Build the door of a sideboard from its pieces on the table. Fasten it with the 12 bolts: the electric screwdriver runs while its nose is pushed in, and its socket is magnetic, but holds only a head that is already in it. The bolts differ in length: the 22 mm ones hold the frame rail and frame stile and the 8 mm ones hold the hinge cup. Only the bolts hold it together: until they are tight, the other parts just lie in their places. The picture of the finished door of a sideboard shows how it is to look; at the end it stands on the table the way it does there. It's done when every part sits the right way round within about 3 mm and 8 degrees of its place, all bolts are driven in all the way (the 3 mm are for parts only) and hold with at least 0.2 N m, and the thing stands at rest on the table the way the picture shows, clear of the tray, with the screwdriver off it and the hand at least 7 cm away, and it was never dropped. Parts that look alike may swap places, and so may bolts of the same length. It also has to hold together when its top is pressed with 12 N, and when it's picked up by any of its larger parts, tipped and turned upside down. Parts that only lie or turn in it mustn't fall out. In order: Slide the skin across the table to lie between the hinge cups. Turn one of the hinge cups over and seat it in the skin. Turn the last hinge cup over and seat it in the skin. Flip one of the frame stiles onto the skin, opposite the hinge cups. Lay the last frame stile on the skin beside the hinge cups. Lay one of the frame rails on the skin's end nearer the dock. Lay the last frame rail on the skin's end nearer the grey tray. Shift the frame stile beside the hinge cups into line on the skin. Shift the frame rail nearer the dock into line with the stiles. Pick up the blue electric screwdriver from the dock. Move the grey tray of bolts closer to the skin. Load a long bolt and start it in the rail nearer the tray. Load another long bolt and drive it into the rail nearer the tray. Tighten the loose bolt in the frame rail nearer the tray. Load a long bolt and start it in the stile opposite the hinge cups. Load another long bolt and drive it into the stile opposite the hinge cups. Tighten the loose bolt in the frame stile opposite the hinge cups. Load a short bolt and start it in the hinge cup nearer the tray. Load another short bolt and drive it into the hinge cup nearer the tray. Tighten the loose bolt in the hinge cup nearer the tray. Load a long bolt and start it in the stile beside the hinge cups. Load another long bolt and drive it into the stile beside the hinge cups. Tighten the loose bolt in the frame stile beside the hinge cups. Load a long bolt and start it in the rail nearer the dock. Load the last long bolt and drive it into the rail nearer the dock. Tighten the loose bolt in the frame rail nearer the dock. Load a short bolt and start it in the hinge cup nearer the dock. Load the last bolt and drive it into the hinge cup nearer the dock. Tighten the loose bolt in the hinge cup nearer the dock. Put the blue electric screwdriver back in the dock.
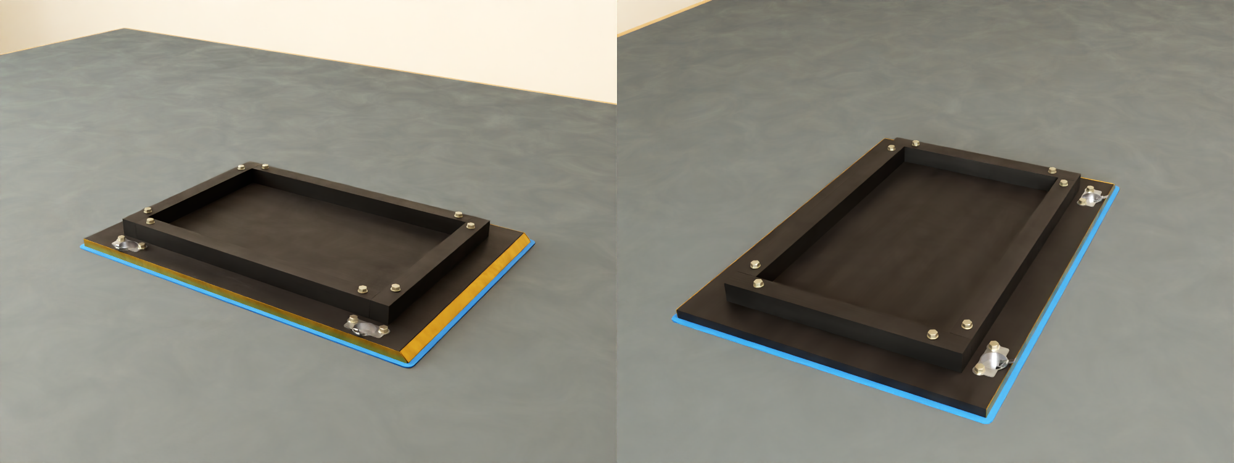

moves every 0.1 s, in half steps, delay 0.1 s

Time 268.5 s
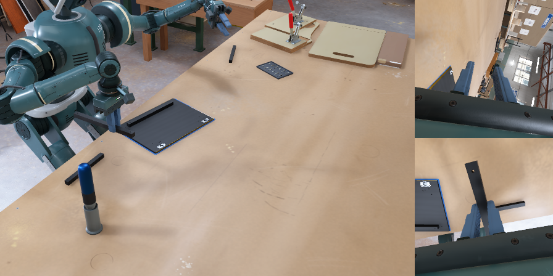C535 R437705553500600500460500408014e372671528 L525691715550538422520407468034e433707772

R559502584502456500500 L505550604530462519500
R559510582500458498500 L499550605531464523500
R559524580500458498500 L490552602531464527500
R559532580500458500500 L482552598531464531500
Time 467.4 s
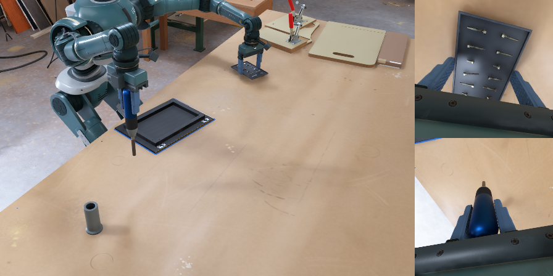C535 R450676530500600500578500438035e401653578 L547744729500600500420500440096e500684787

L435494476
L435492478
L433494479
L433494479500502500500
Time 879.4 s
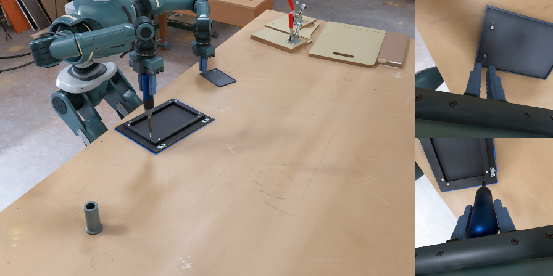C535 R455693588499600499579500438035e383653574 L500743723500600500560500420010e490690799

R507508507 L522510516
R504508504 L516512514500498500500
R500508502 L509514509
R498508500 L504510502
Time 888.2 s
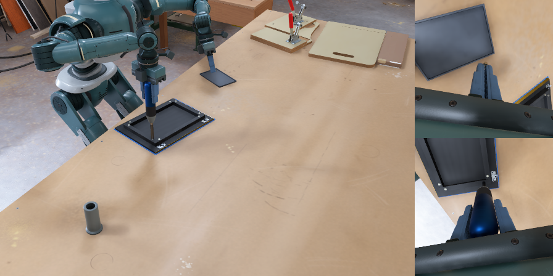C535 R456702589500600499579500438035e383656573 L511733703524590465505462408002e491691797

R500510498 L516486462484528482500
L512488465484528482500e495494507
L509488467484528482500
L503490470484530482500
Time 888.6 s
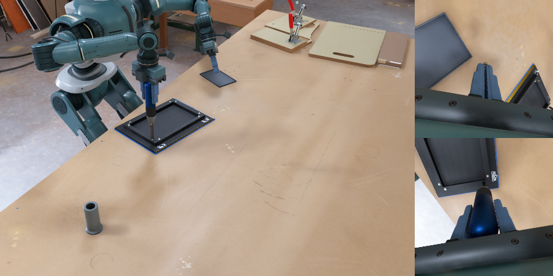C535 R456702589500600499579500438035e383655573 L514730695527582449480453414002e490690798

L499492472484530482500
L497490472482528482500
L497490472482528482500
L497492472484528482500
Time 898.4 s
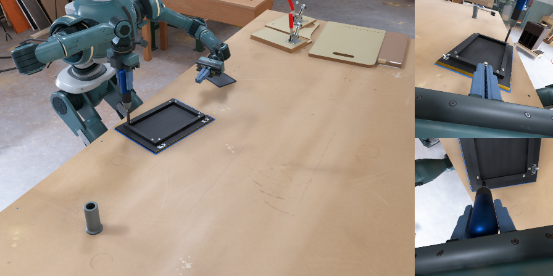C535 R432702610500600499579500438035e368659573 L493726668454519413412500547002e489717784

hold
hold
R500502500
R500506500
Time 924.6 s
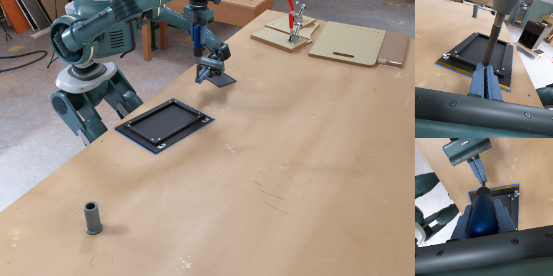C535 R494683668499600499579500438035e437634620 L494726668454520413412500547007e489716784

hold
R500498502 L500498502
L500498504
L503498510
R500496498 L508496519500500498500
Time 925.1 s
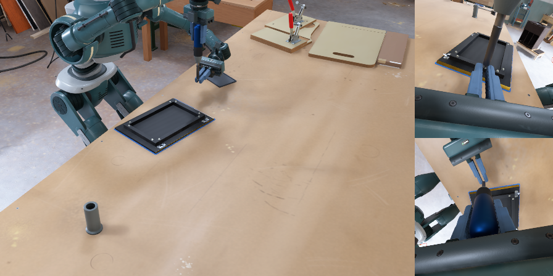C535 R494683668499600500579500438035e437634620 L494726668454520413412500547007e489716785

R500494496 L515496533506502495500
R497490492 L519500548513504491500
R494488483 L520502560520508484500
R486488465 L521504570528510475500
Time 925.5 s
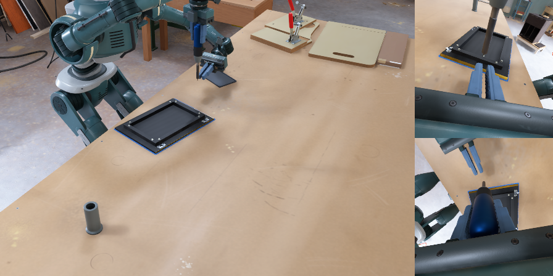C535 R493682666499600499579500438035e436634619 L498725678453531417413502550007e489710790

R480492446 L522506576535512468504
R474496426 L520510582541514466500
R469502413 L523516584543516465500
R464508405e448506429 L523518584543516465500
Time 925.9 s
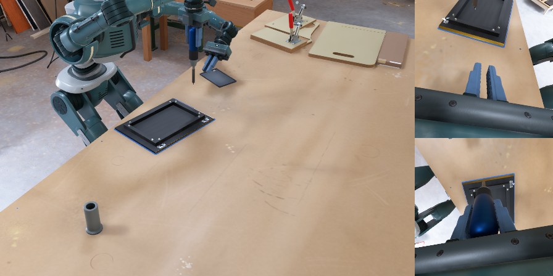C535 R488681651500600499579500438035e429634607 L503727696458563435420507559011e490698797

R464510405 L525520584543514465500
R464510407 L525522586542514463500
R466514405 L525524586542516463500
R466514405 L527526586543516465500
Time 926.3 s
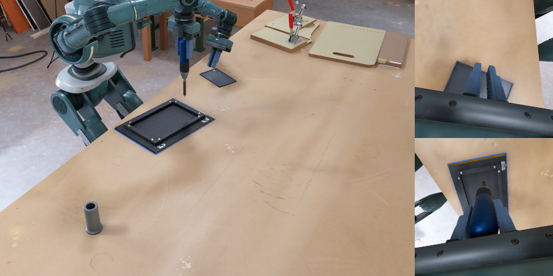C535 R480684631500600499579500438035e417638593 L508732714473589463429508570011e488691800

R464516405e441520452 L527528586541514466500
R464518405 L524530582539514468500
R466518405 L521530572535512470500
R468520407 L518530554528510477500
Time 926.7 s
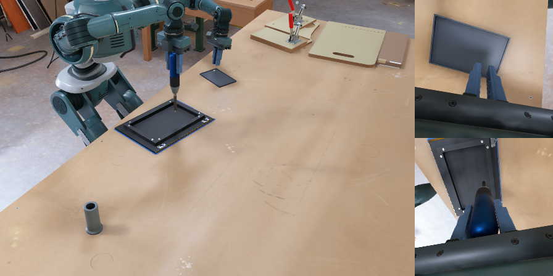C535 R473689610500600499579500438035e404643583 L514738732494599492437503578011e486688804

R469522409e449526471 L512526535519506486500
R469524413 L506522517509504493500
R472524424 L503514506
R478524442
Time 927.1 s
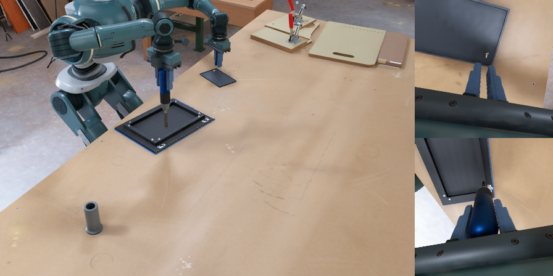C535 R466694592500600500579500438035e394650577 L516743737500600500440500580011e485688805

R486522461
R492516481
R497508494
hold
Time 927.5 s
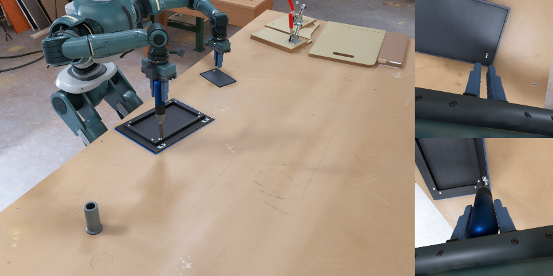C535 R464699586499600499579500438035e391652575 L516743736500600500440500580011e485688805

hold
hold
hold
R500498500
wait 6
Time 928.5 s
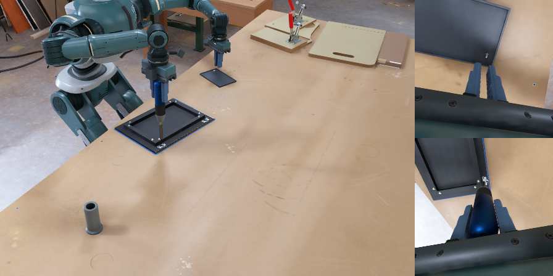C535 R464699586499600499579500438035e391652575 L516743736500600500440500580011e485688805

hold
hold
hold
hold
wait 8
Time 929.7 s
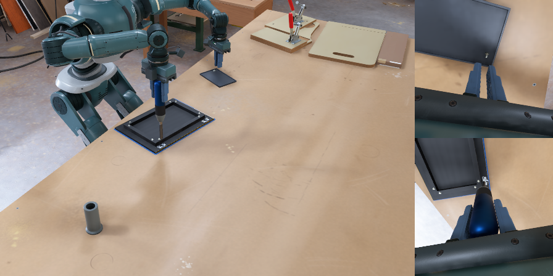C535 R464699586499600499579500438035e391652575 L516743736500600500440500580011e485688805

hold
hold
hold
hold
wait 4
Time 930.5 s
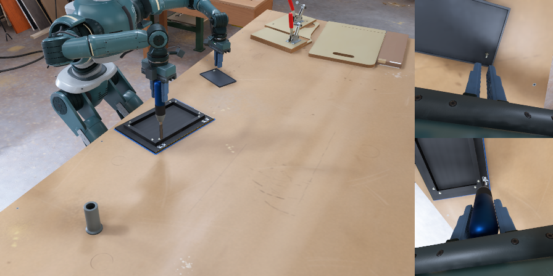C535 R464699586499600499579500438035e391652575 L516743736500600500440500580011e485688805

hold
hold
hold
hold
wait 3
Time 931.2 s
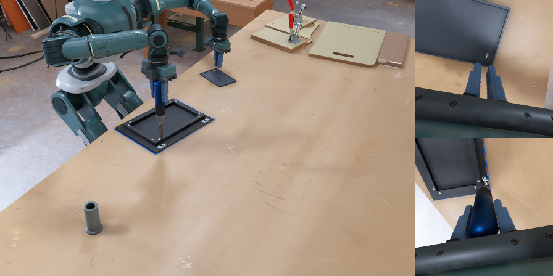C535 R464699586499600499579500438035e391652575 L516743736500600500440500580011e485688805

hold
hold
hold
hold
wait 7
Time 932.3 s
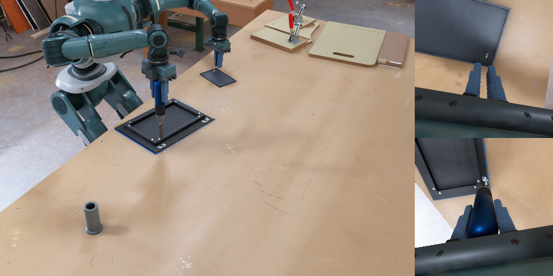C535 R464699586499600499579500438035e391652575 L516743736500600500440500580011e485688805

hold
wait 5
R500498502 L498500500
R502500504 L491502495
R507502507 L485506489
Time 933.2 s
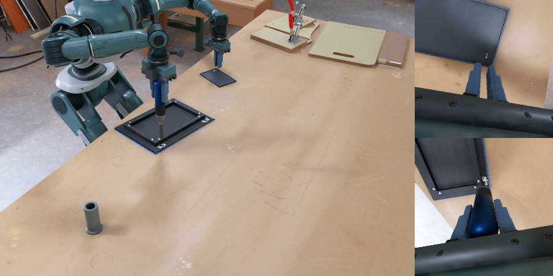C535 R464699586499600499579500438035e391652575 L515743736500600500440500580011e485688805

R507506509 L478508484
R507508507 L476510482
R502512504 L480512486
R502512502 L489512491
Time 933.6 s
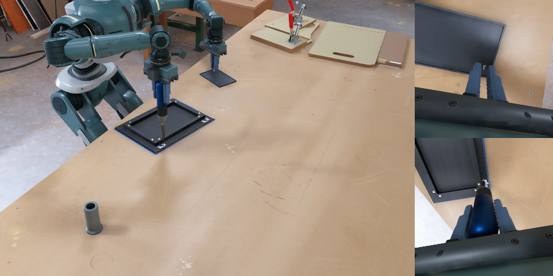C535 R466701588499600499579500438035e392653575 L510745733500600500440500580011e486690803

R500512502e498498500 L495510494
R500510500 L502508496
R500508500 L504504498
R500508500 L504502498
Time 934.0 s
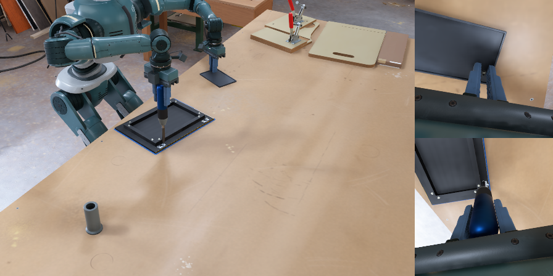C535 R466704588499600499579500438035e392653575 L510747732500600500440500580011e486691803

R500506500 L502504498
R500504500 L502504500500500498500
L502504502
L504506504
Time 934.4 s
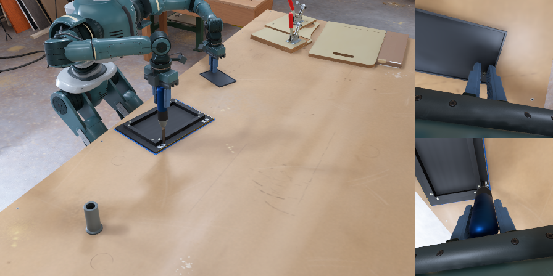C535 R466705588500600499579500438035e392654575 L510747732501600500440500580011e486691802

L509506507
L515506511
L522506514
L520508516
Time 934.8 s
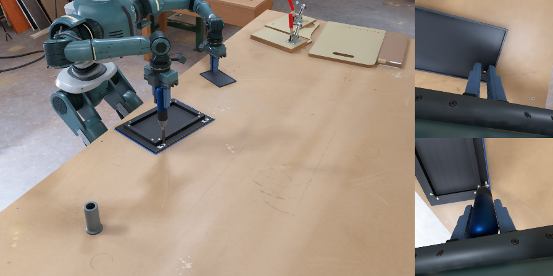C535 R466705588500600499579500438035e392654575 L512747733500600500440500580011e486691803

L511508511
L507504505
hold
hold
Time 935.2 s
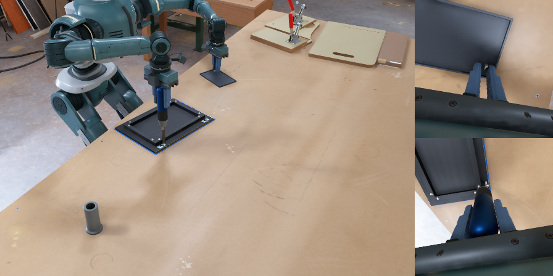C535 R466705588500600499579500438035e392654575 L514748734500600500440500580011e486691803

L502504504502500500489
hold
hold
hold
L500504502
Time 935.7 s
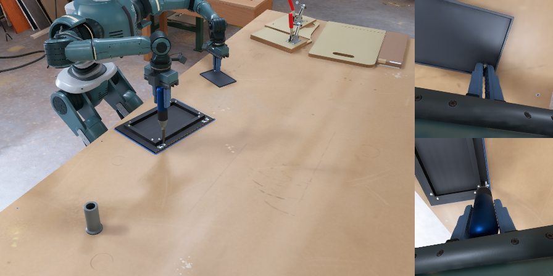C535 R466705588500600499579500438035e392654575 L514748734500600500440500580006e486691803

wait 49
R500496500
R500494500
R500494500
R500496500
R500500500
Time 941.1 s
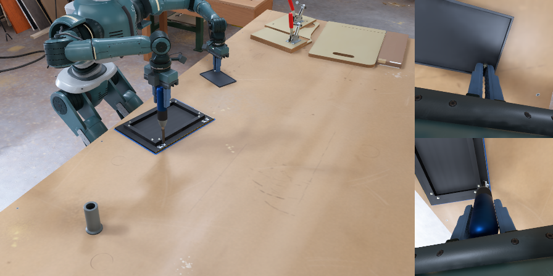C535 R466705588499600499579500438035e392654575 L514748734500600500440500580006e486691803

R500502500
hold
hold
hold
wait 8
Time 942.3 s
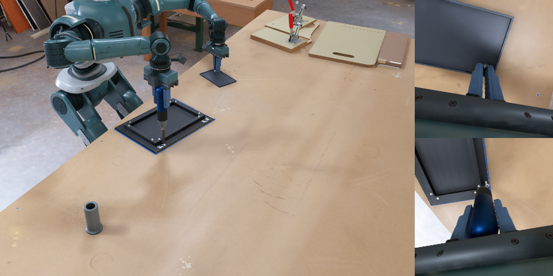C535 R466705588500600499579500438035e392654575 L514748734500600500440500580006e486691803

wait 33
R500502500
R500504500
R500508500
R500510500
R500510500
R500510500
L500504502500500500500
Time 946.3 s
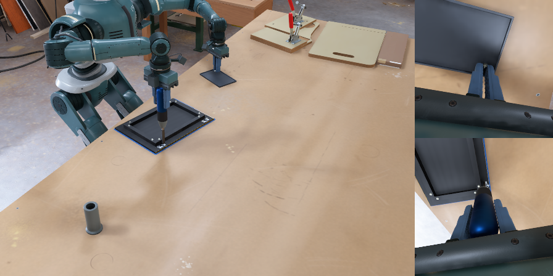C535 R466706588500600499579500438035e392654575 L514748734501600500440500580006e486691803

hold
hold
hold
hold
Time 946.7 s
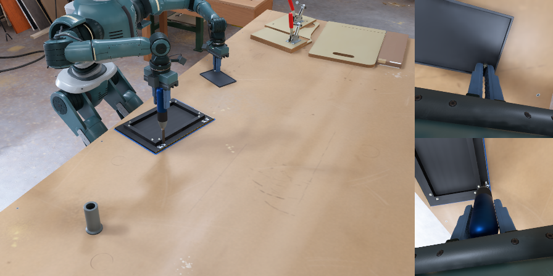C535 R466706588500600499579500438035e392654575 L514748734501600500440500580006e486690803

hold
hold
hold
hold
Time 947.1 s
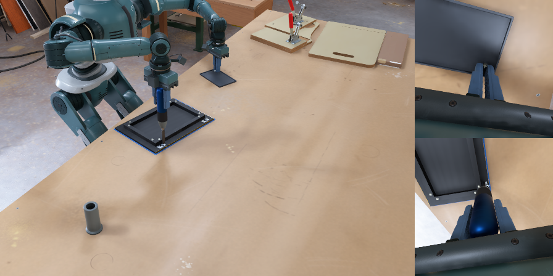C535 R466706588500600499579500438035e392654575 L514748734501600500440500580006e486690803

hold
hold
hold
hold
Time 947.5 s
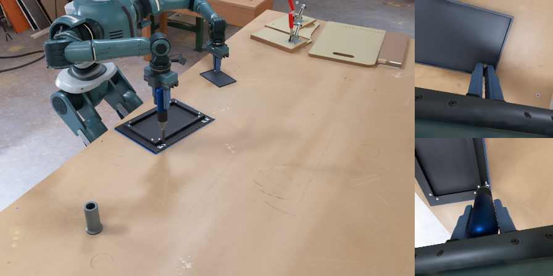C535 R466706588500600499579500438035e392654575 L514748734501600500440500580006e486690803

hold
R500504500
R500502500
R500500500
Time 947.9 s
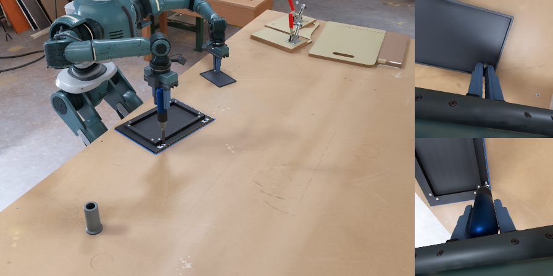C535 R466706588500600499579500438035e392654575 L514748734501600500440500580006e486690804

R500500500
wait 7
L500502502
L500500498
L499498494
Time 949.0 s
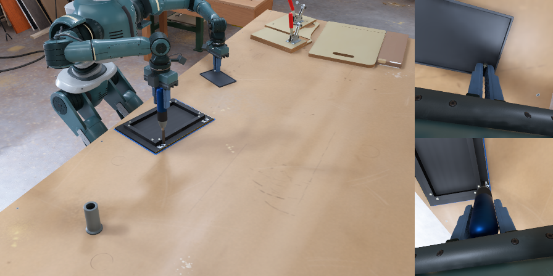C535 R466706588500600499579500438035e392654575 L514748734500600500440500580006e486691803

L499498488
L498498484
L500498482
L500500482
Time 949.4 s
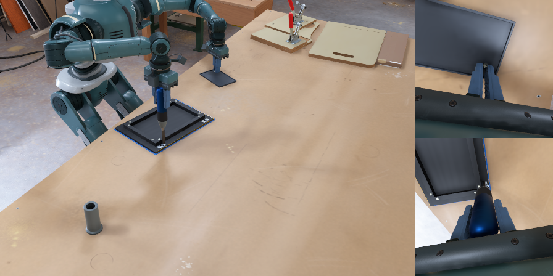C535 R466706588500600499579500438035e392654575 L514747732501600500440500580006e488692801

L498502484
L499502492500500500514
L500502496500500500505
hold
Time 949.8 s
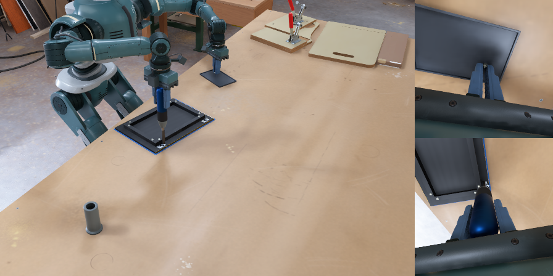C535 R466706588500600499579500438035e392654575 L514747729501600500440500580012e489693799

hold
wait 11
R500500500 L500498500
R500498500 L500494500
R500490500 L502490502
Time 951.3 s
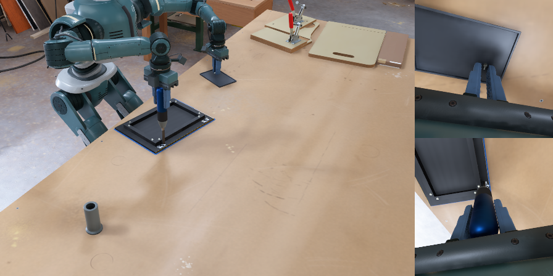C535 R466706588500600499579500438035e392654575 L514747729501600500440500580011e489693799

R500478500 L507486505
R500464500 L509484507
R500456502 L513484511
R500458502 L513488511500500500503
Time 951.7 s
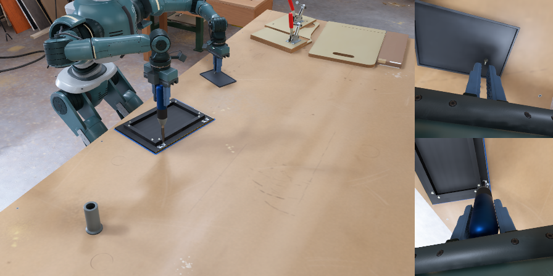C535 R465701588499600499579500438035e392652575 L515744730500600500440500580011e489692800

R500464502 L511492509
R500474500 L507494505500500500495
R500486500
hold
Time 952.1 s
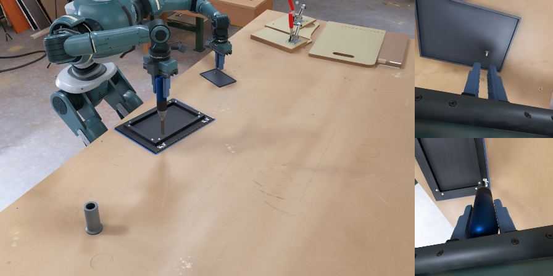C535 R466695588499600499579500438035e393651576 L517742732500600500440500580009e488691801

hold
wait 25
L500502500
L496506496
L489512493500498500500
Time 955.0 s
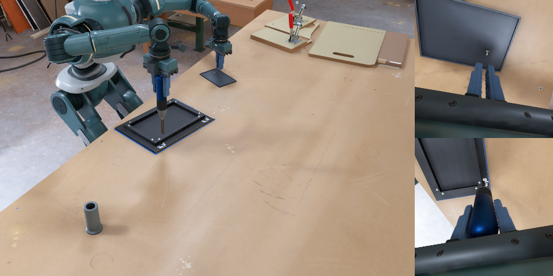C535 R466695588499600499579500438035e393651576 L517743732501600500440500580008e488692800

L485516491
L487516491500498500500
L493516495
L498514498
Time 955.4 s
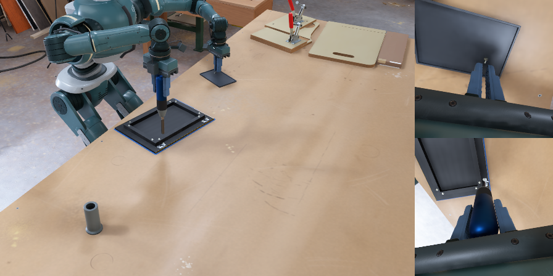C535 R466695588499600499579500438035e393651576 L514746730501600500439500579008e489693800

L498510500
L500506500
hold
hold
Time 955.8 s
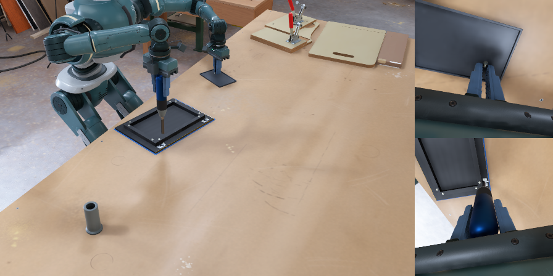C535 R465695588499600499579500438035e393651576 L514748730500600500439500579008e488693800

L500504500500500500492
hold
hold
hold
hold
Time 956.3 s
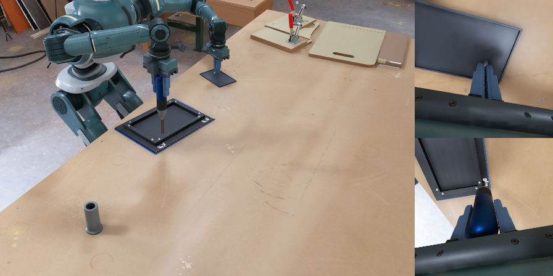C535 R465695588499600499579500438035e393651576 L514748730500600500439500579002e488693800

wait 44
R503496506 L500500500
R505494514 L500496500
R511488529e513484509 L500486496498500500500
R517480549 L497472490496498502500
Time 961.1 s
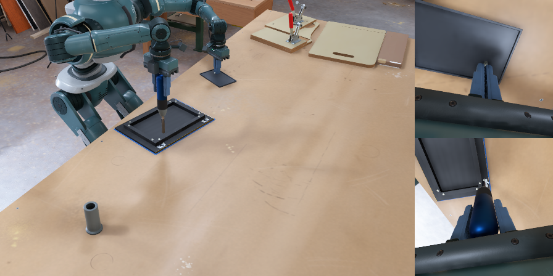C535 R466694590499600499579500438035e394649577 L514747730500600500439500579002e489693800

R523474566500500500500 L492464481491496509500
R524472580 L486460463482494516500
R527470588 L480456446472492523500
R529470589e548468535 L473454428465488530500e511500489
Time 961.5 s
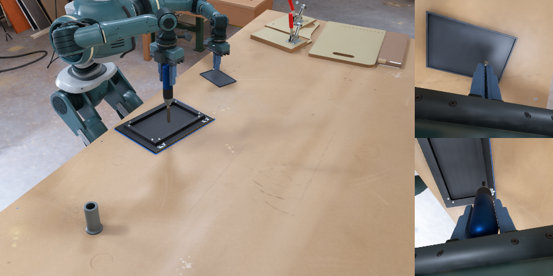C535 R471689605499600499579500438035e403644582 L512739723492599490436503577002e490693798

R531472589 L472458418459486534500
R531472589 L471462414457486535500
R531474591 L469468415457486535500
R529478591e549474551 L471472414457486535500
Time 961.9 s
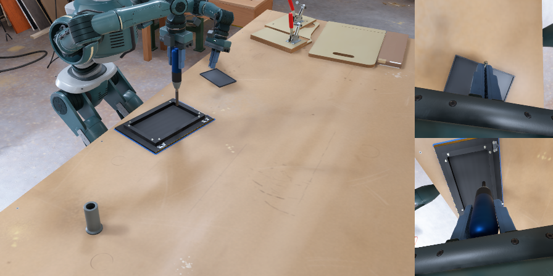C535 R478683624499600499579500438035e414638591 L506730706471587461428507569002e492695795

R531480591 L473476414457486535500
R533482591 L473482414458486537500
R534484593 L473488416458486537500
R532488593 L476496418457486535500
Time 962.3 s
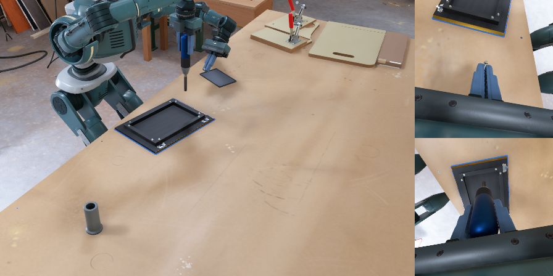C535 R485680644499600499579500438035e426634604 L500726687456561433419506558002e492704790

R529488587e541486566 L478498424459486532500
R526490578 L479500434465486528500
R520490560 L485502447472490523500
R514494541 L490502463482494516500
